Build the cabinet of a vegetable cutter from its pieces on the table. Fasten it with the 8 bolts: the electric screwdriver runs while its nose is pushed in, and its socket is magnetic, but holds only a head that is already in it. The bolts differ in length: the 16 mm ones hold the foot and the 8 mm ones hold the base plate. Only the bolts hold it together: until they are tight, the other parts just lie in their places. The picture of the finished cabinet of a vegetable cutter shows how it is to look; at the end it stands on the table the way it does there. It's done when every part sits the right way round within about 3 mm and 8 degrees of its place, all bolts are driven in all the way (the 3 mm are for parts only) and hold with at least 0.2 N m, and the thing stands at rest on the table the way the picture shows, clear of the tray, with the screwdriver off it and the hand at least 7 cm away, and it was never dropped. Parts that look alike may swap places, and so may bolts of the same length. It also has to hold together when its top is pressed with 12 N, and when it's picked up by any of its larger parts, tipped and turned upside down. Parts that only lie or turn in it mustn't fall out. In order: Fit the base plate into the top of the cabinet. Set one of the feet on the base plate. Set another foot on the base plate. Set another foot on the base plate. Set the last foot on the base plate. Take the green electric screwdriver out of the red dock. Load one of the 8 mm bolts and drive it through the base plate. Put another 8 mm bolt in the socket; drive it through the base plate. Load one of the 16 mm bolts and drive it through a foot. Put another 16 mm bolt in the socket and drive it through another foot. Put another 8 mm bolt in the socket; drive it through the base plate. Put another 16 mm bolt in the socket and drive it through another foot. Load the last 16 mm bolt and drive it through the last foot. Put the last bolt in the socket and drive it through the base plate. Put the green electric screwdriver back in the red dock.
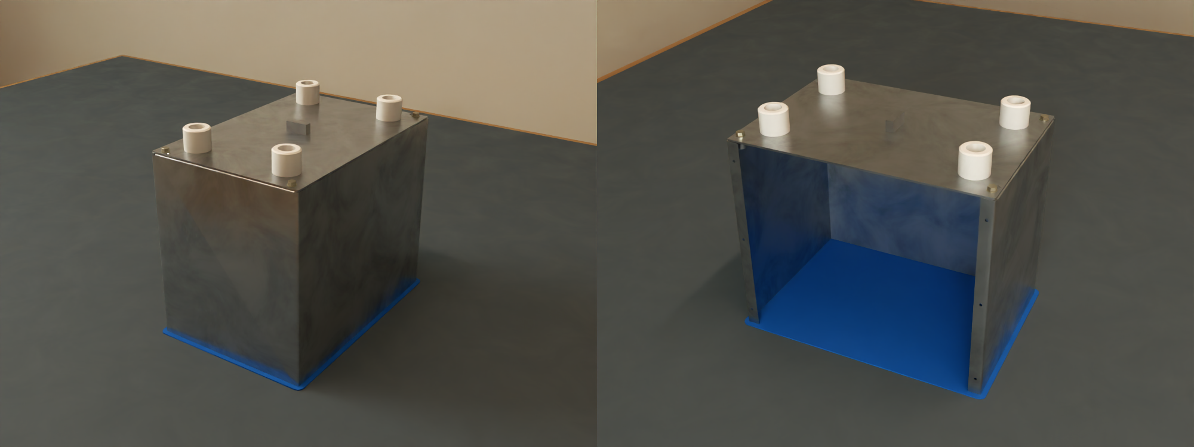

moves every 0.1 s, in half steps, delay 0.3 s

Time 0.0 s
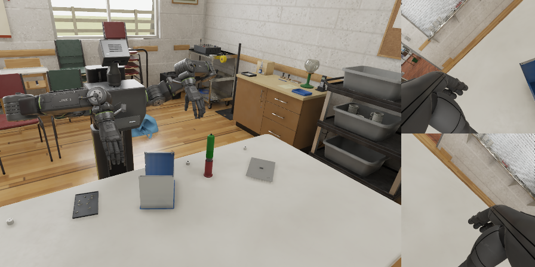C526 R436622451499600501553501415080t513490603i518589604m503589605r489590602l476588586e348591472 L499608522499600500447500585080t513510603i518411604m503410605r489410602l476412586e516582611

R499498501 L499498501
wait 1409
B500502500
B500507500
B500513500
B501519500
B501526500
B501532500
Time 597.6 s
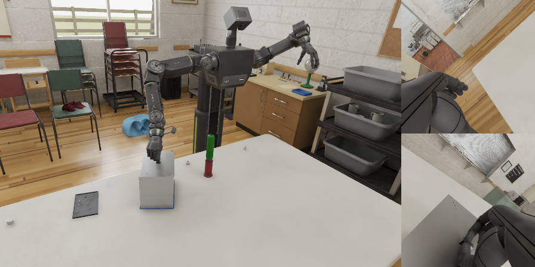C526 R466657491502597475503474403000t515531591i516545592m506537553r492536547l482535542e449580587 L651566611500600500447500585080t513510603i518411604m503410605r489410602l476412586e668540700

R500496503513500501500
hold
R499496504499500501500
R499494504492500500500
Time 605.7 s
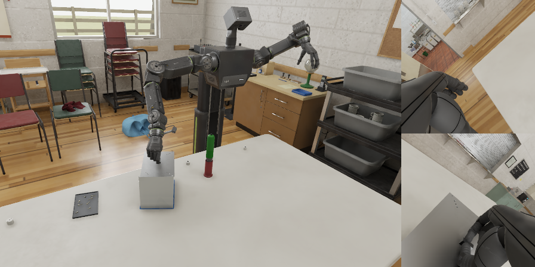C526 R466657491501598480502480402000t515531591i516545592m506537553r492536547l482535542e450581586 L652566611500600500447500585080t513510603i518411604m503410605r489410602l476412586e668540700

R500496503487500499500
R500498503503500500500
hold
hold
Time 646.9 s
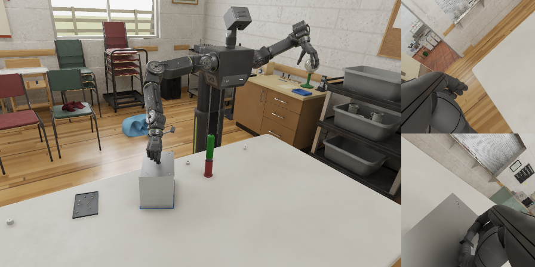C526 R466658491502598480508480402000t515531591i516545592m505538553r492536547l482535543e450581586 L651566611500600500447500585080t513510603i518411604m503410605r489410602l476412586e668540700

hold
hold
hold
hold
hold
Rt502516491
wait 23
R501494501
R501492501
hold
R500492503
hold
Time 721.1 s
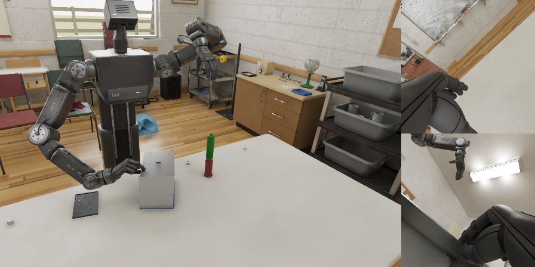C526 R452656477595528508528404502000t512532605i519541605m505542604r492536547l482535543e345634500 L510567523499600500447500585080t513510603i518411604m503410605r489410602l476412586e526540611

Rm500498499
Lt500498501i499502501m500501500
Lt501485502i497513503m500513500r500507501l500501501
Lt503463492i496531504m500540488r500532497l501517506
Lt504456471i497539501m501547471r501553476l504544499
Lt504468463i500535498m502536460r502547460l505553476
Lm502516469r501524458l504536460
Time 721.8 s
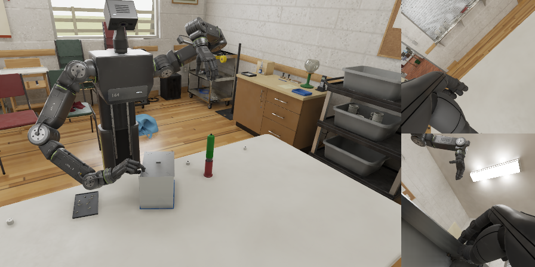C526 R452656477596528508528404502000t512531605i520541605m505541603r492536547l482535543e345634500 L510567523499600500447500585080t513506604i517415605m503414605r489411602l476412586e526540611

Lt501499487i501509498r500505476l501513468
Lt500500495i500503499m500501495r500500490
Lt500500498r500499497l500499495
Rt500522490 Lm500500499r501500498l500500498
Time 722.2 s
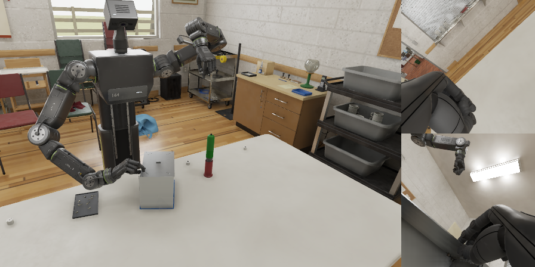C526 R452656477596528508528404502000t512531605i520541605m505541603r492536547l482535543e345634500 L510567523499600500447500585000t518462572i515457605m505462568r491467566l482467567e526540611

hold
Ll500500499
hold
hold
hold
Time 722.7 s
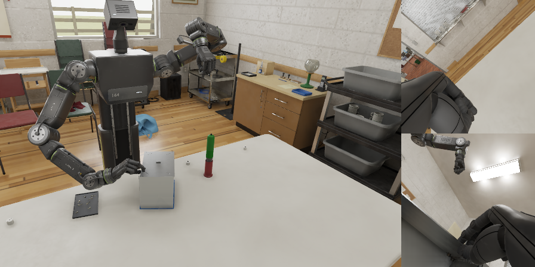C526 R452656477595528508528404502000t512532605i520541605m505541603r492536547l482535543e345634500 L510567523499600500447500585000t518463568i515460604m505463563r492466556l481468551e526540611

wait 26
L496500501
L493504499500504500500
L484514487500510503500e496488493
L471530475501518504500
R496496501m500497498 L453546459501526507500
L436560445501532507500
L426570436503536508500
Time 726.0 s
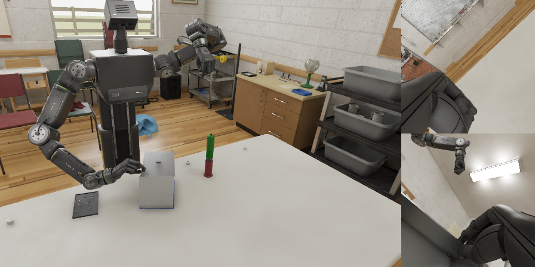C526 R453656477596528508528404502000t512532604i520542605m505542604r492536547l482535543e345634500 L509568521499600500450499587000t518463568i515460604m505463563r492466555l481467550e526540611

Rt501521491 L419574429502538510500
Rm500498499 L416576426502538510500
L414576424500538508500
L414578424500536508500e489512397
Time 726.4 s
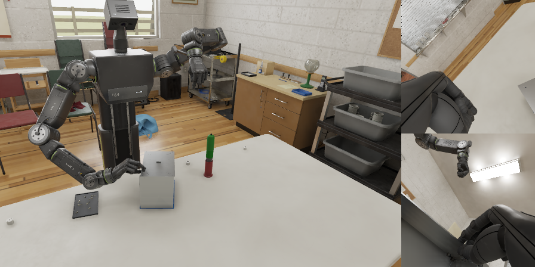C526 R453656477596528508528404502000t512532604i520542605m505542603r492536547l482535543e345633500 L499578512495600503466495594000t518463568i515460604m505463563r492466555l481467550e526539603

L414580424500536508500
L413580426500536511500
L414580427500534511500
L417580427500534511500e474540396
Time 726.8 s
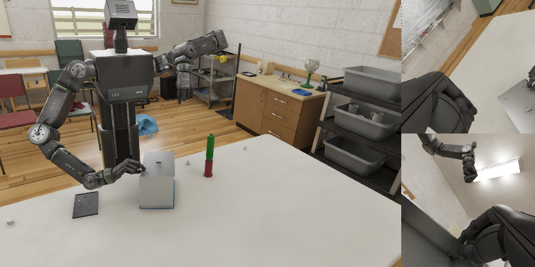C526 R453656477596528508528404502000t512532604i520542605m505542603r492536547l482535543e345633500 L486591500491599506487493599000t518463568i515460604m505463562r492466555l481467550e526540587

L420582427500534508500
L422586429500536508500
L423592430500538508500
L427598434499538510500
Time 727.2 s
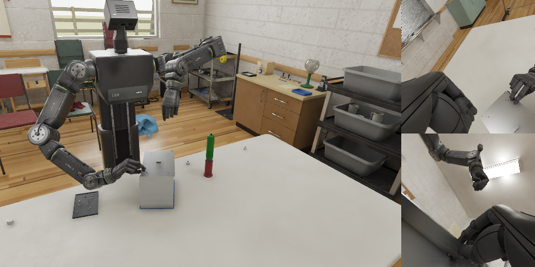C526 R453656477596528508528404502000t512532604i520542605m505542603r492536547l482535543e345634500 L474602489488599509505491600000t518463568i515460604m505463562r492466555l481467550e522544570

L432604441500540511500
L442608448500540511500e461606428
L450612457500542511500
L463610466499538510500
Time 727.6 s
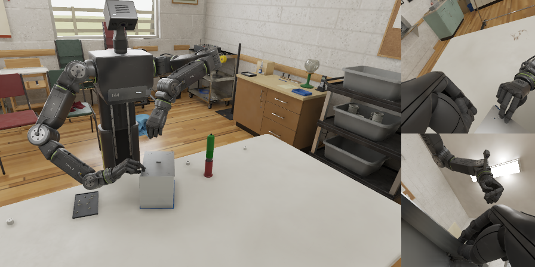C526 R452656477596528508528404502000t512532604i520542605m505542603r492536547l482535543e345634500 L460619476485598514529491595000t518463568i515460604m505463562r492466555l481467550e517555553

L473604476500532508500
L484588487500524506500
L490570496
L496546501
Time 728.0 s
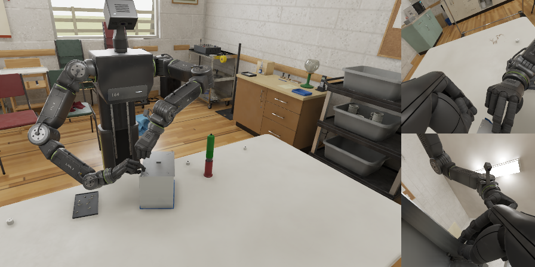C526 R452656477596528508528404502000t512532604i520542605m505542603r492536547l482535543e345633500 L453637468483597519550492586000t518463568i515460604m505463562r492466555l481467550e510573543

L497526503
L500512503
hold
hold
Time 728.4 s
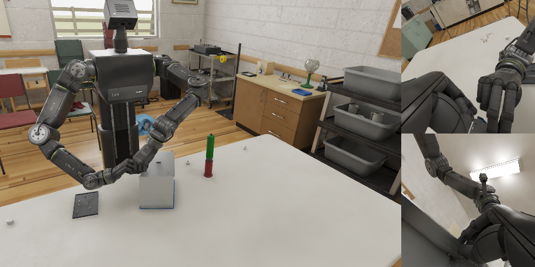C526 R452656477596528508528404502000t512532604i520542605m505542603r492536547l482535543e345633500 L451649467483596521557492582000t518463568i515460604m505463562r492466555l481467550e506585540

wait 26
Rt501521490
hold
hold
hold
hold
hold
hold
Rm500497499
hold
hold
hold
hold
hold
hold
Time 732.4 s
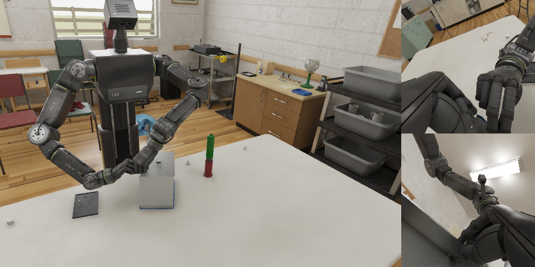C526 R452656477596528508528404502000t513532604i520542605m505542604r492536547l482535543e345633500 L451650467483596521557493582000t518463568i515460604m505463562r492466555l481467550e506586540

hold
Rt502521491
hold
Ri499496499m499497498
hold
Ri499496498
Rm500496498
hold
hold
Rm500497498
Rt501521491
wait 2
Rm499497499
hold
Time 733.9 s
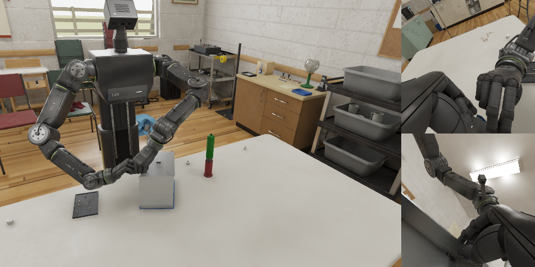C526 R452656477596528508528404502000t513532604i520542605m505542603r492536547l482535543e345633500 L451650467483596521557493582000t518463568i515460604m505463562r492466555l481467550e506586540

hold
Rm500496498
hold
hold
Rm500497498
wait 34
Ri499497499
hold
hold
Ri499496499
hold
hold
hold
hold
hold
L497498503
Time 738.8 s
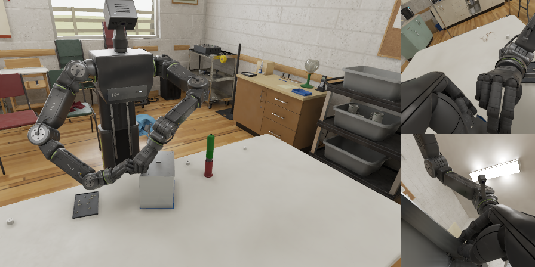C526 R452656477596528508528404502000t513533604i520542605m506542603r492536547l482535543e345633500 L451650467483596521557493582000t518463568i515460604m505463562r492466555l481467550e506586540

L497500503
L497506503
L497512503
L497516503
L496516504
L496514504e493506496
L497512503
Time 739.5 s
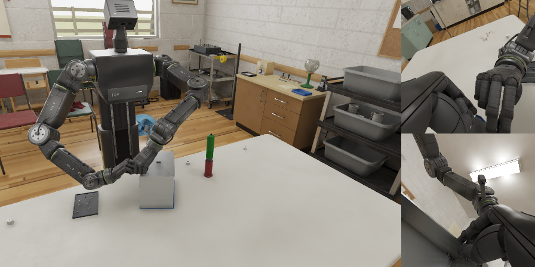C526 R452656477596528508528404502000t513533604i520542605m506542603r492536547l482535543e345633500 L451651467483596521557493582000t518463568i515460604m505463562r492466555l481467550e505587540

L497508503
L499508501
hold
L500504503
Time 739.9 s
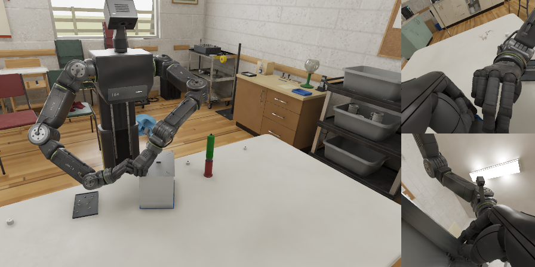C526 R452656477596528508528404502000t513532604i520542605m506542603r492536547l482535543e345633500 L450654467483596521557493582000t518463568i515460604m505463562r492466555l481467550e505588539

L499502504
L499502504
Rt502521490
hold
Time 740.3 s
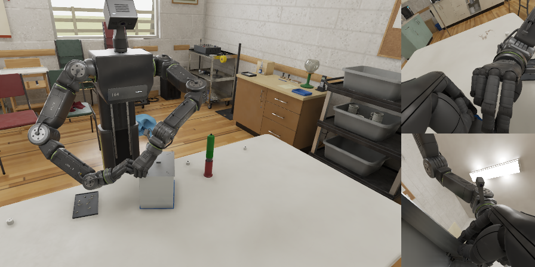C526 R452656477596528508528404502000t513532604i520542605m506542603r492536547l482535543e346633500 L450655467483596521557493582000t518463568i515460604m505463562r492466555l481467550e504589539

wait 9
Rm499498499
L501500504
L501504504
Rm500497498
L500506503
hold
R500498503t501520491i498494497
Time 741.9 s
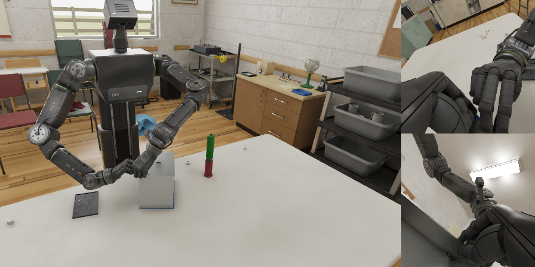C526 R452656477596528508528404502000t513532604i520542605m505542603r492536547l482535543e346633500 L450655467483596521557493582000t518463568i515460604m505463562r492466555l481467550e504589539

L503506503
hold
hold
L504506504i499499500
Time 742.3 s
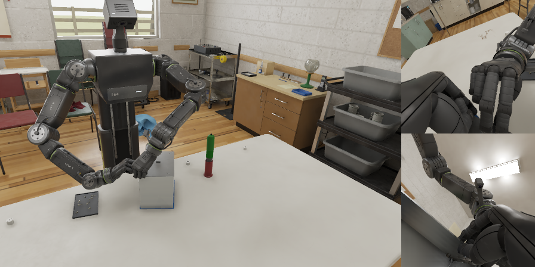C526 R452655477596528508528404502000t513534604i520543606m506543603r492536547l482535543e345633500 L450656467483596521557493582000t518463568i515461604m505463562r492466555l481467550e504589539

hold
L504508504
Li499497501
Li499497501
Li499498500
hold
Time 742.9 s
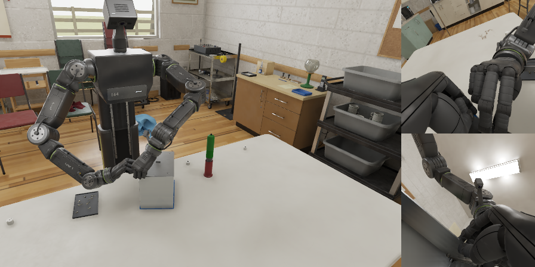C526 R452655477596528508528404502000t513534604i520543605m506543603r492536547l482535543e345633500 L450656467483596521557493582000t518463568i514459605m505463562r492466555l481467550e504590539

Li500501499
Rt501519492 Li500504499
Rm499495498 Li501506498e496580521
Li501507498
Li501507498
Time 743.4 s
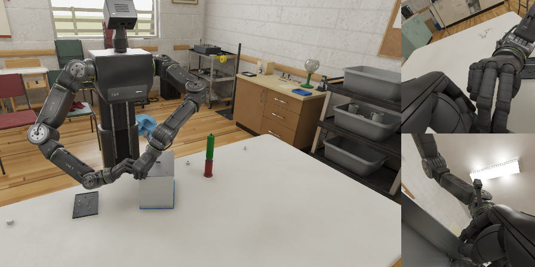C526 R452655477596528508528404502000t513534604i520543605m506543603r492536547l482535543e345633500 L450657467483596521557493582000t518463568i514455605m505463562r492466555l481467550e504590539

hold
Li501506498
hold
hold
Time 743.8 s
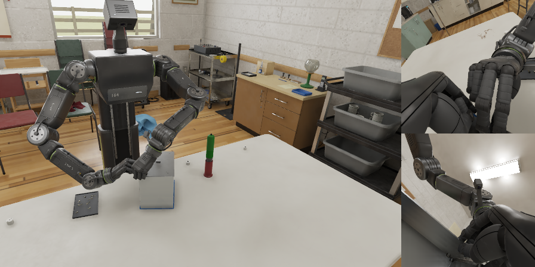C526 R452655477596528508528404502000t513534604i520543605m505543604r492536547l482535543e345633500 L450657467483596521557493581000t518463568i514459605m505463562r492466555l481467550e503600542

Li501506497
hold
Li501507497
hold
hold
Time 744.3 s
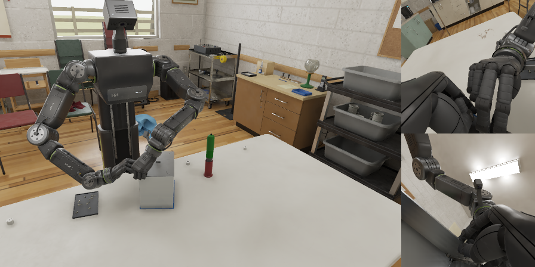C526 R452655477596528508528404502000t513534604i520544605m505543604r492536547l482535543e345633500 L450657467483596521557493582000t518463568i514460604m505463562r492466555l481467550e503600542

Li502509496
Rm499494497
hold
Li500508497
Li499508496
Li500510495
hold
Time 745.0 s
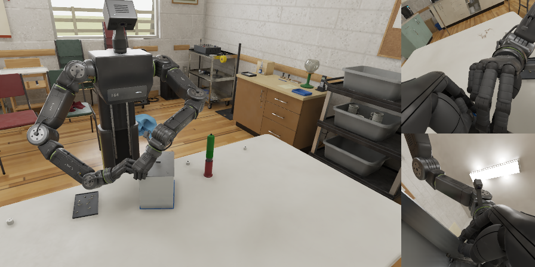C526 R452655477596528508528404502000t513534604i520544605m505543604r492536547l482535543e345633500 L450657467483596521557493582000t518463568i517461604m505463562r492466555l481467550e503600542

Li502511495
hold
Li503511495
Li502513494
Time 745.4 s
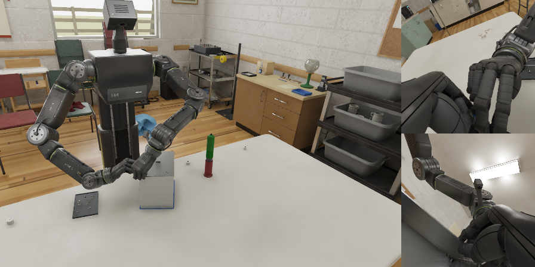C526 R452655477596528508528404502000t513534604i520544605m504543604r492536547l482535543e345633500 L449657467483596521557493582000t518463568i515461604m505463562r492466555l481467550e503600542

Li503513494
Li503512494
Li502510495
Ri498493497
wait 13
Rt500518491
hold
hold
Rt501518492m500494497
hold
hold
hold
hold
hold
hold
hold
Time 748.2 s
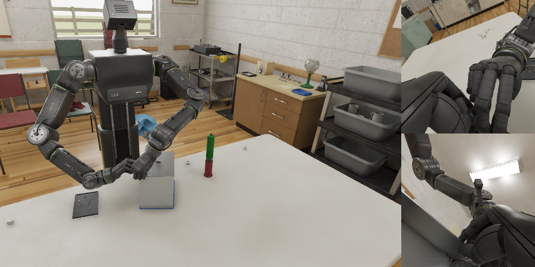C526 R452655477596528508528404502000t513534604i520543605m505543603r492536547l482535543e345633500 L449657467483596521557493582000t518463568i515462604m505463562r492466555l481467550e503600542

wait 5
Ri498493497
hold
hold
hold
Rt500518492 Li502510495
hold
hold
hold
hold
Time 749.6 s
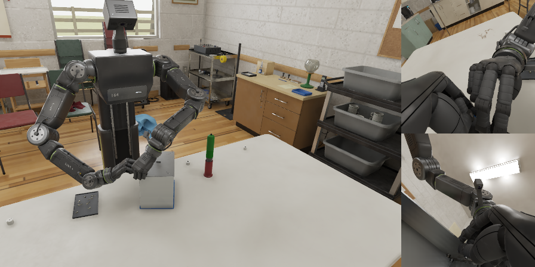C526 R452655477596528509528404502000t513534604i520543605m505543603r492536547l482535543e345633500 L450657467483596521557493582000t518463568i515463603m505463562r492466555l481467550e503600542

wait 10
Li502507496
hold
hold
hold
hold
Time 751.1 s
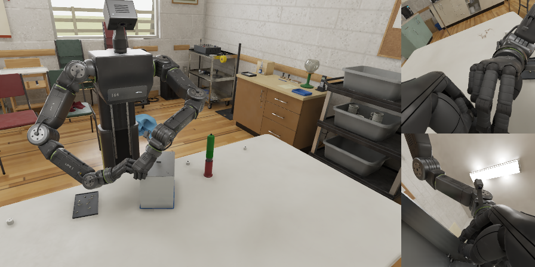C526 R452655477596528509528404502000t513534604i520543605m505543603r492536547l482535543e345633500 L450657467483596521557493582000t518463568i516466602m505463562r492466555l481467550e503600542

hold
Li500501500
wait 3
Li501502499
hold
Li500501499
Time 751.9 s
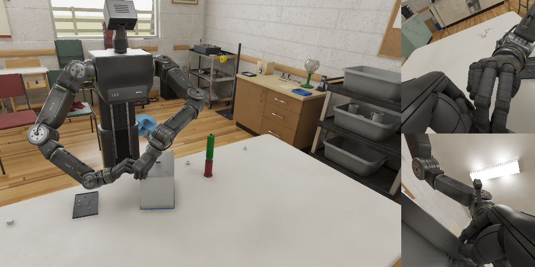C526 R452655477596528508528404502000t512534604i520543605m505543603r492536547l482535543e345633500 L450657467483596521557493582000t518463567i516469600m505463562r492466555l481467550e503600542

hold
Li500499500
Li499499501
Li499498501
Ri498493497
hold
Li499498501
hold
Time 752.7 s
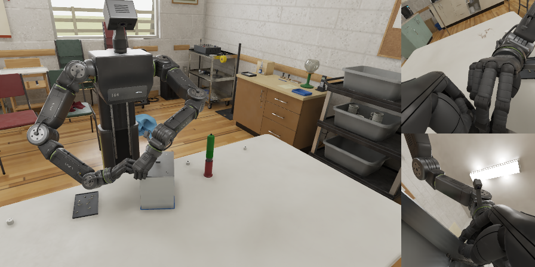C526 R452655477596528508528404502000t512534604i520543605m505543603r492536547l482535543e345633500 L450657467483596521557493582000t518463567i516469601m505463562r492466555l481467550e503600542

hold
L501498501i498497501
hold
hold
hold
hold
hold
hold
hold
Rt502518492m500494497
hold
hold
hold
hold
Li499498501
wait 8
Li499499501
hold
hold
Li499498501
hold
Li499497501
Li498497501
hold
Ri499493498 Li498497502
Rt502518492 L499496501
L496492499i498496502
Ri498493497 L494488497i499498501
L496482496i499498501
L497476497i498497501
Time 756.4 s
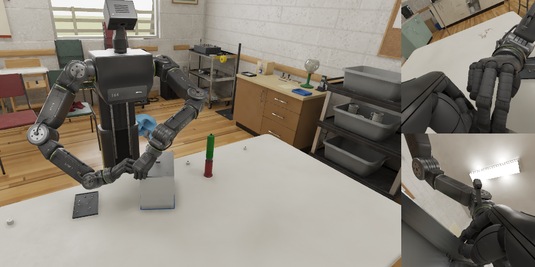C526 R452655477596528508528404502000t512534604i520543605m506543603r492536547l482535543e345633500 L450657467483596521557493582000t518463567i516468601m505463562r492466555l481467550e503600542

Rt502518492 L500468500i499496502
L503464503i499495502
L506466503i499497501
L506470506i500498501
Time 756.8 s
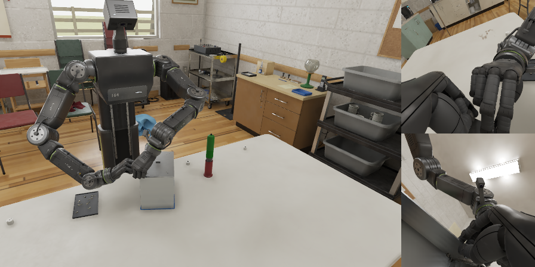C526 R452655477596528509528404502000t512534604i520543605m506543603r492536547l482535543e345633500 L449655466483596521557492582000t518463567i515465603m505463562r492466555l481467550e503599541

L504476504
hold
Rt503518492
hold
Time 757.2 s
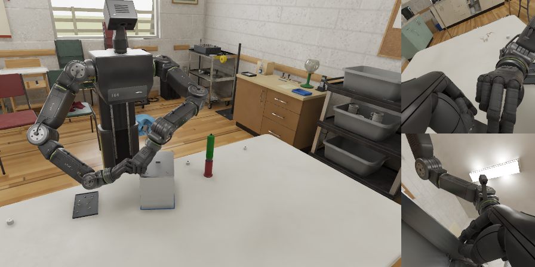C526 R452655477596528508528404502000t512533604i520543605m506543603r492536547l482535543e345633500 L450650466483596520557493582000t518463567i515461604m505463562r492466555l481467550e504596542

hold
hold
hold
hold
hold
hold
hold
hold
hold
hold
hold
hold
hold
hold
hold
hold
hold
hold
hold
Ri498493497
hold
hold
hold
hold
hold
hold
hold
hold
hold
hold
hold
hold
hold
hold
hold
hold
hold
hold
hold
hold
hold
hold
Rt503518492
hold
hold
hold
hold
hold
hold
hold
hold
hold
hold
hold
hold
hold
hold
hold
hold
hold
hold
hold
hold
hold
hold
hold
hold
hold
hold
hold
Rt504518492
hold
hold
hold
hold
hold
hold
hold
Rt503518492
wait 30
Rt502518492
hold
hold
hold
hold
hold
hold
hold
hold
hold
hold
hold
hold
hold
hold
hold
Rt503518492
hold
Rm499495498
hold
hold
hold
hold
hold
hold
hold
hold
hold
hold
hold
hold
hold
hold
hold
hold
hold
hold
hold
hold
hold
Rt502518493m500494497
hold
hold
Rm499495497
Rt502519492
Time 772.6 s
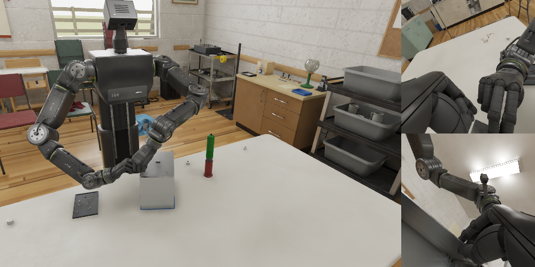C526 R452655477596528508528404502000t513533604i520542605m505542604r492536547l482535543e345633500 L450648466483596521557493582000t518463567i515459605m505463562r492466555l481467550e505596542

hold
hold
hold
hold
hold
hold
hold
hold
hold
Rt503519492
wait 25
Rm499495498
hold
hold
hold
hold
hold
hold
hold
hold
hold
hold
hold
hold
hold
hold
hold
hold
hold
hold
hold
hold
hold
hold
hold
Rm500495497
Rt502519492
hold
hold
Ri498493497
hold
hold
hold
hold
hold
hold
hold
hold
hold
hold
hold
hold
hold
hold
hold
hold
hold
hold
hold
hold
Ri498492497
hold
hold
hold
hold
hold
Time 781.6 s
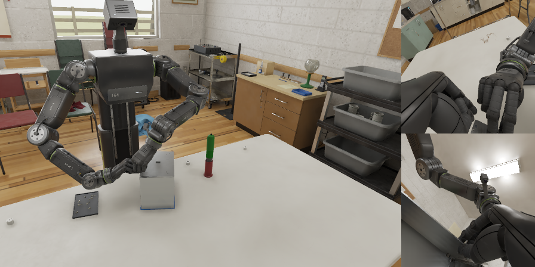C526 R452655477596528508528404502000t512533604i520542605m504542603r492536547l482535543e345633500 L450648466483596521557493582000t518463567i515459605m505463562r492466555l481467550e505596542

Ri497492496
hold
hold
Ri499493497
hold
hold
hold
Ri498492497
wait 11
Ri497492496
hold
hold
Ri499493497
Ri500493497
hold
hold
Ri498492497
hold
hold
R500500503i498492496
R500502503
hold
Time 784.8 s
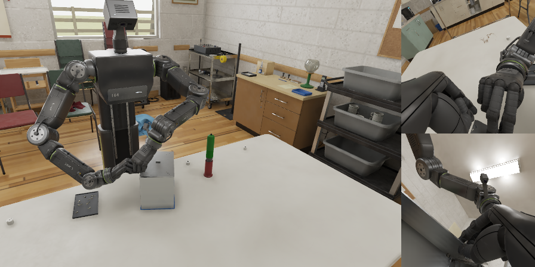C526 R452655477596528508528404502000t512533604i519542605m504542603r492536547l482535543e345633500 L450648466483596521557493582000t518463567i515459605m505463562r492466555l481467550e505596542

R500504503
Ri498492497
R501504504
hold
R501504504
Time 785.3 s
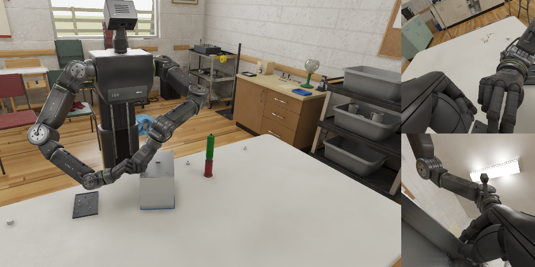C526 R452656477596528508528404502000t512533604i519542605m504542603r492536547l482535543e345634500 L450648466483596521557493582000t518463567i515459605m505463562r492466555l481467550e505596542

hold
Rt502518492i498491496
hold
hold
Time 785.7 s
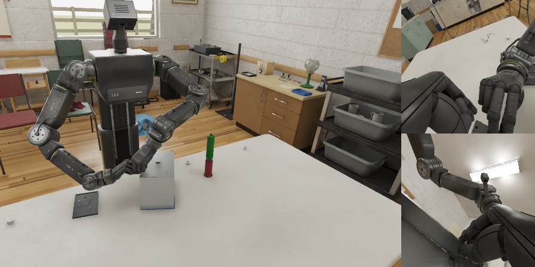C526 R452657477596528508528404502000t512534604i519543605m504543604r492536547l482535543e345634500 L450648466483596521557493582000t518463567i515459605m505463562r492466555l481467550e505596542

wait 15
Rm501493497
hold
hold
Rm499494497
hold
hold
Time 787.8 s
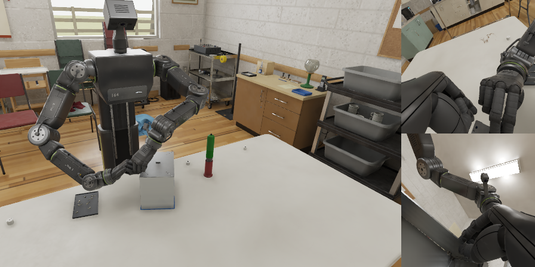C526 R452657477596528508528404502000t512534604i519543605m506544604r492536547l482535543e346634500 L450648466483596521557493582000t518463567i515459605m505463562r492466555l481467550e505596542

hold
R501502501
Rt503517493
hold
hold
hold
hold
Rm499493497
hold
Rm499493496
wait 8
Rm498492496
Rt503516493
hold
hold
hold
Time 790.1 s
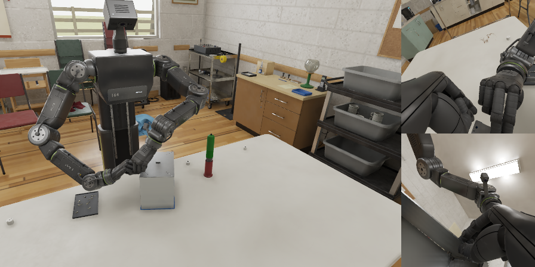C526 R452657477596528509528404502000t512534604i519544605m506544604r492536547l482535543e346634500 L450648466483596521557493582000t518463567i515459605m505463562r492466555l481467550e505596542

hold
hold
Rm500492495
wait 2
Rm498492496
hold
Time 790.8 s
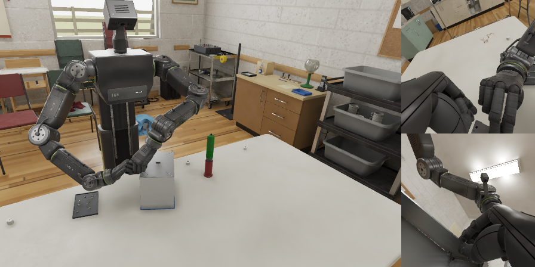C526 R452657477596528509528404502000t512534604i519543605m506544604r492536547l482535543e346634500 L450648466483596521557493582000t518463567i515459605m505463562r492466555l481467550e505596542

hold
hold
hold
hold
hold
